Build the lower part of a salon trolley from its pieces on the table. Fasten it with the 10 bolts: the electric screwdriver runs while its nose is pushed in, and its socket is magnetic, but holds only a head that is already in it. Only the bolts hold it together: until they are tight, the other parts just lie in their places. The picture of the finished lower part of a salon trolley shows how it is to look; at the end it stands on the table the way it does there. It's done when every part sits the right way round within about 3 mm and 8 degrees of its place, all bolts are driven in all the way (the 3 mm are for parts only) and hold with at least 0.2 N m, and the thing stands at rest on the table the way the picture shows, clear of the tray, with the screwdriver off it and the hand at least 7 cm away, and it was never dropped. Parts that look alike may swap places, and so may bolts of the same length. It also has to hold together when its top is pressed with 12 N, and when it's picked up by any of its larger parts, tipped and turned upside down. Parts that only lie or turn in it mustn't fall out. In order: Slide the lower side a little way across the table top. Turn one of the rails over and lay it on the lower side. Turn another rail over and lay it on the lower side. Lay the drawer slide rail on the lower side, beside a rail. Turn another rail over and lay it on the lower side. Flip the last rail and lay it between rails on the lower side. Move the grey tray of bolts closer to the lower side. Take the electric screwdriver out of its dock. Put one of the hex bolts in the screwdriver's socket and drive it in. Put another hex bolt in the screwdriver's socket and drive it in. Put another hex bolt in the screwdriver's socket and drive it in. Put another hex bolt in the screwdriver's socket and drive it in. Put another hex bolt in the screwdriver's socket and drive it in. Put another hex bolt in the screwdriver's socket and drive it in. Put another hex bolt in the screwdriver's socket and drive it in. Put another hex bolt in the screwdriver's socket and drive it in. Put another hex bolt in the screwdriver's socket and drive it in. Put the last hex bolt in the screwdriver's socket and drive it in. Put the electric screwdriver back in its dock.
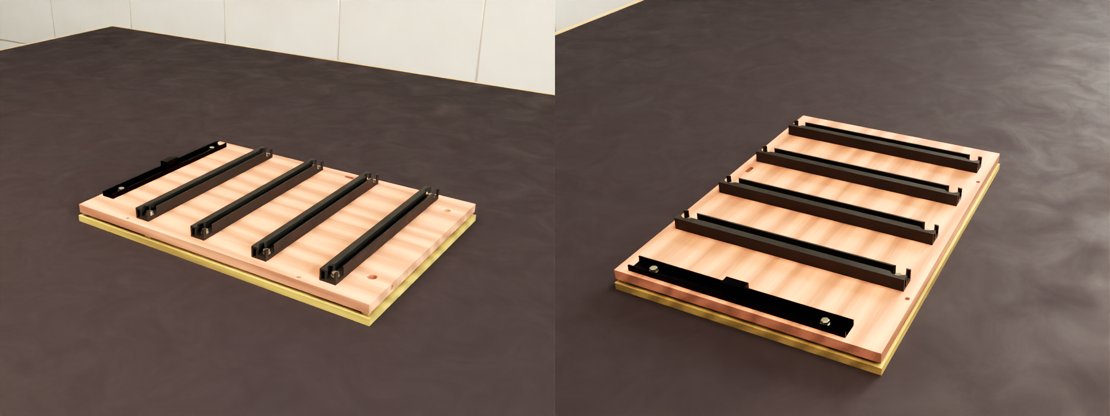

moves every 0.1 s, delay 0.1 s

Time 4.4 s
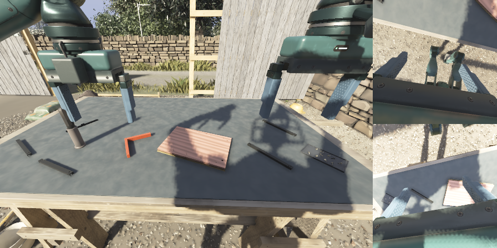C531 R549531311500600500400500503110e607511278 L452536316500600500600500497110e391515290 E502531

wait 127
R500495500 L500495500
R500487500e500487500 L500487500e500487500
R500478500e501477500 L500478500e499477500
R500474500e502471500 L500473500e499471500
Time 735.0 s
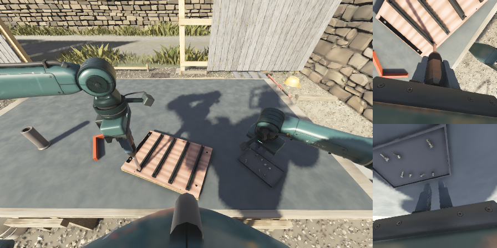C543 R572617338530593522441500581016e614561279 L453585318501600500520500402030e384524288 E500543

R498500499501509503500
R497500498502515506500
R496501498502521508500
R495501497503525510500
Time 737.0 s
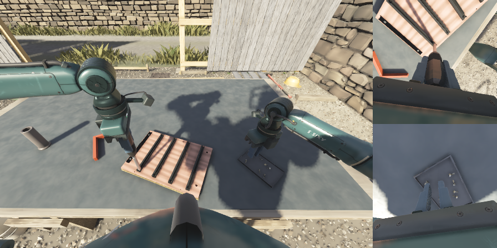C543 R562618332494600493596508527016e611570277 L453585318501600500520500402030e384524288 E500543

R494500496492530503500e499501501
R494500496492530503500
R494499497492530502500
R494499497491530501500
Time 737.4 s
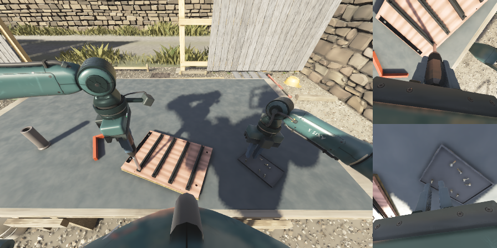C543 R559618330485598486598513483016e611571277 L453585318501600500520500402030e384524288 E500543

R494500496490530501500
R494500496489530501500
R494500496489529500500
R494499497490525500500
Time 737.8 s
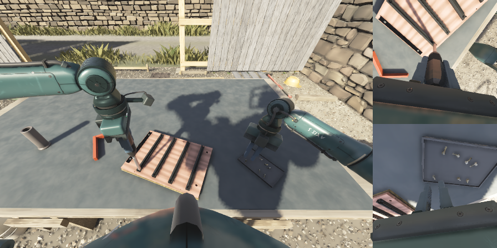C543 R557617329476595480581508442016e610573277 L453585318501600500520500402030e384524288 E500543

R496499498491520500500
R498500498494514500500
R498500499497508500500
hold
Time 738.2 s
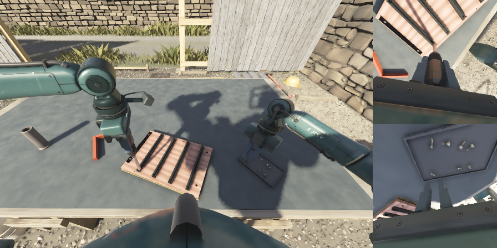C543 R555617328471593477562500422016e609574276 L453585318501600500520500402030e384524288 E500543

hold
R500500500500500500500
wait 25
R500502500500500500496
R500507499500502500500
R500512499
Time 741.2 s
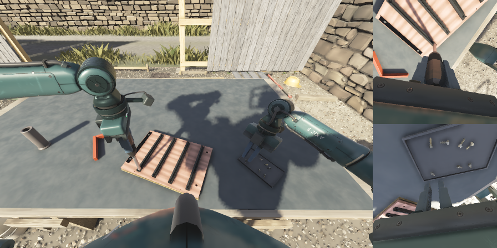C543 R555618328470593477562500421012e609574276 L453585318501600500520500402030e384524288 E500543

R500512500
R500511500
R500509500
R500506500
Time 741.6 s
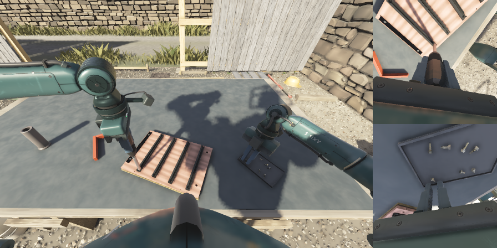C543 R555623328470593477560500420012e609576275 L453585318501600500520500402030e384524288 E500543

R500504500
hold
R500501500
R500500500500500500488
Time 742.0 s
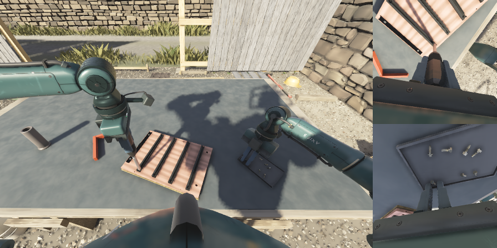C543 R555624328470593477560500420012e609576275 L453585318501600500520500402030e384524288 E500543

hold
hold
hold
hold
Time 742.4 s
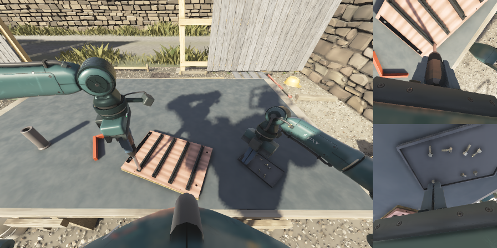C543 R555624328470593477560500420001e609576275 L453585318501600500520500402030e384524288 E500543

hold
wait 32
R500496500 L500501500
R500492500 L500503500
R498486500502498500500 L500504500
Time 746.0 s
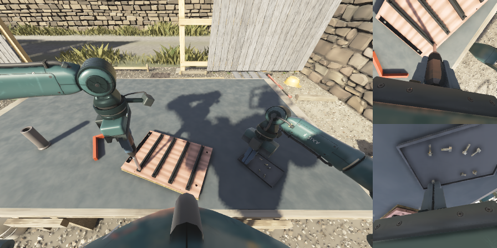C543 R555623328470593477560500420001e609576275 L453586318501600500520500402030e384524288 E500543

R493483499504494500500 L500504499
R486484499507488501500 L500505500
R480488498511482501500 L500505500
R475493497514477502500 L500505500
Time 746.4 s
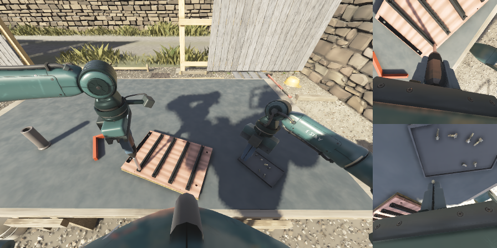C543 R551617328472594481570506428001e609575277 L453586318501600500520500402030e384524289 E500543

R471497496517473502500
R469499497518472502500
R469498497518472502500
R468497497517472502500
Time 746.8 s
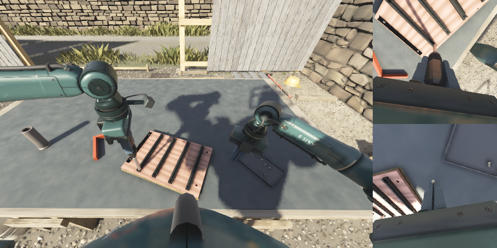C543 R538615326475597496592523468001e606576279 L453587318500600500520500402030e384525289 E500543

R468497496518472502500
R468497496518473503500 L500504500
R468498496518472503500
R468498497517472502500
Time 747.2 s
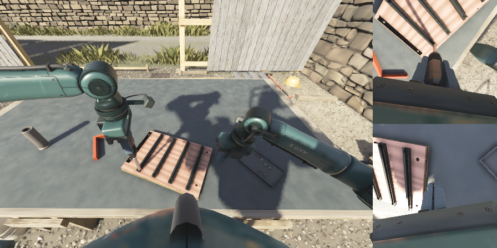C543 R526614324471595509596528508001e604578280 L453587318500600500520500402030e384525289 E500543

R467497497517473502500 L499504500
R467496496518473502500
R468496495518472502500 L500504500
R467496495518472502500
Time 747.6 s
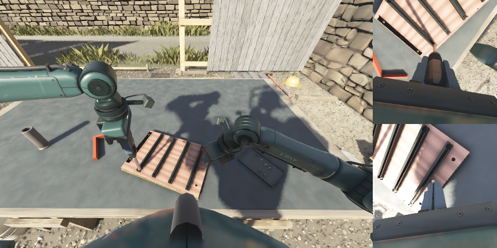C543 R511613322462590520580521557001e599580283 L453587318501600500520500402030e383525289 E500543

R467497495517472502500 L500504500
R469499495517474502500
R472502496515477502500
R479508496511483502500 L500504499
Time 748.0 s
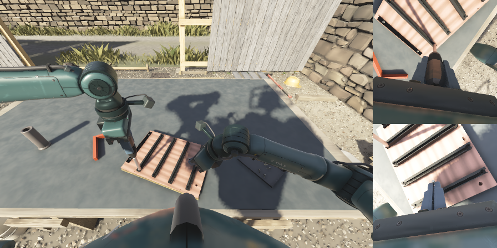C543 R498612320451583525552505585001e595582286 L453587318501600500520500402030e384525289 E500543

R487514498507489501500
R494517499
R498517500501498500500 L500504500
R501514500
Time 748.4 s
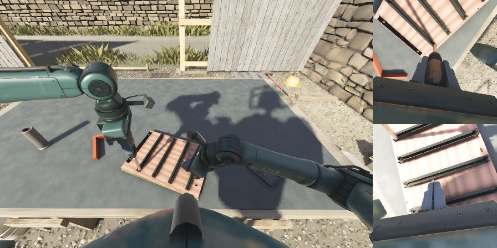C543 R494618320447581525543500590001e594584285 L453587318501600500520500402030e384525289 E500543

R501509501
R501505500 L500504500
R500505500 L500505500
hold
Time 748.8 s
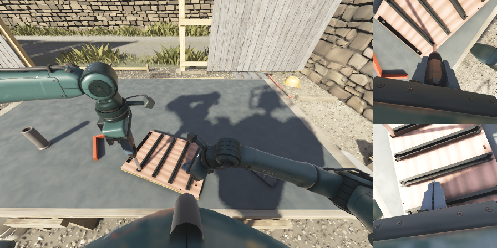C543 R494620320447581525543500590001e594585284 L453587318500600500520500402030e384525289 E500543

hold
hold
hold
hold
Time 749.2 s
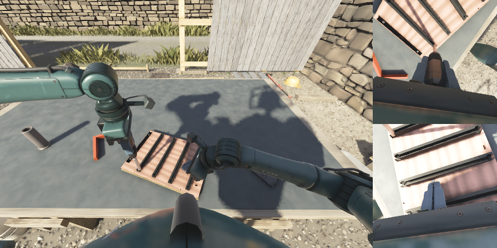C543 R494620320447581525543500590001e594585284 L453587318500600500520500402030e384525289 E500543

hold
hold
hold
hold
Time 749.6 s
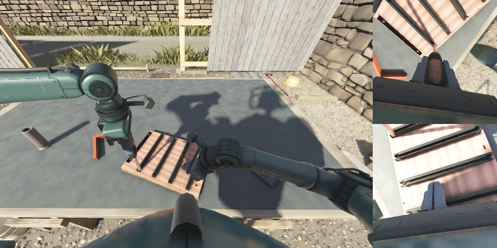C543 R494620320447581525543500590001e594585284 L453588318501600500521500402030e384525289 E500543

hold
hold
hold
hold
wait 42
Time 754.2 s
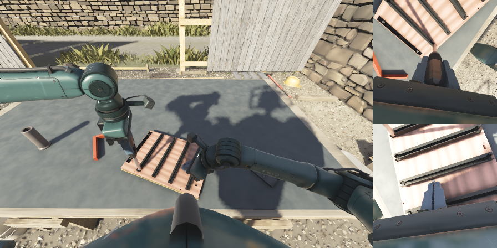C543 R494620320447581525543500590001e594585284 L453587318500600500520500402030e384525289 E500543

hold
hold
hold
hold
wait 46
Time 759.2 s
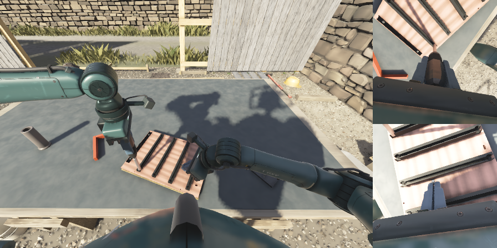C543 R494620320447581525543500590001e594585284 L453587318500600500520500402030e384525289 E500543

hold
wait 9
L500503500
L500500500
L500495500
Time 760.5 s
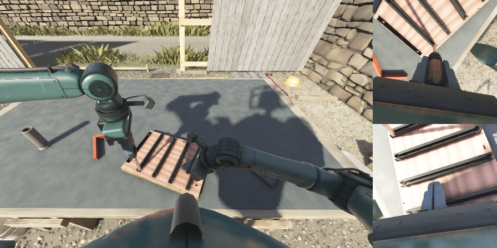C543 R494620320447581525543500590001e594585284 L453587318500600500520500402030e384525289 E500543

L500488500
L505478500
R501505500 L512471502e510483505
R501502500 L523470504
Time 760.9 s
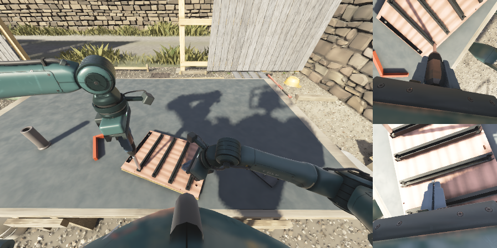C543 R494620320447581525543500590001e594585284 L454581318501600500520500402030e385521289 E500543

R501498500 L532470505
R501489501500499502500 L539471505
R501478503501496506500 L543471506
R502472505503491510500 L545472507e541480517
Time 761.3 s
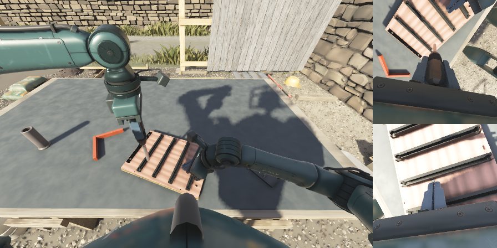C543 R494617320445580525542501591001e596583283 L468569320501600500520500402030e398514297 E500543

R503468507504487515500 L545473507
R504469508505485518500 L543475507
R504472508505486519500 L541476506
R503479506504489515500 L534483505
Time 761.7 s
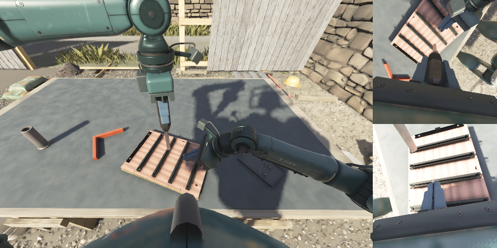C543 R496604323426565517524502597001e604578280 L486558323500600500520500402030e416507303 E500543

R503486504503493510500 L527492504e526492504
R501493502502496505500 L516501503
L507508501
L501510500
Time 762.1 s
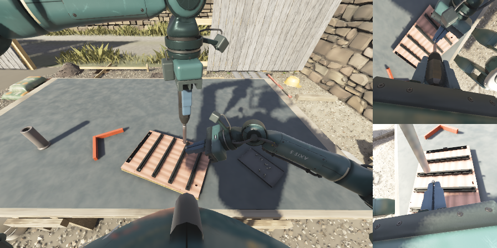C543 R497599325417554512515501599001e606578278 L496555324501600500520500402030e423506304 E500543

L500507500
hold
hold
hold
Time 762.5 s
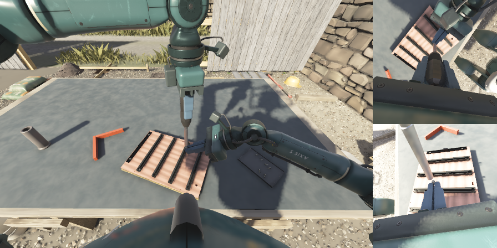C543 R497599324417554512515501599001e606578278 L496558324501600500520500402030e423507304 E500543

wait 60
L500501500
L500503501
L499505501
L499505501
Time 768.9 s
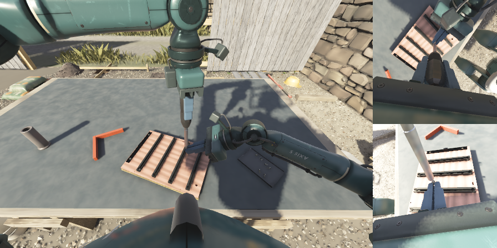C543 R497599324417554512515501599001e606578278 L496559324501600500520500402030e423507305 E500543

L500504500
L500503500
L500503500500503500500
L500502500500509500500
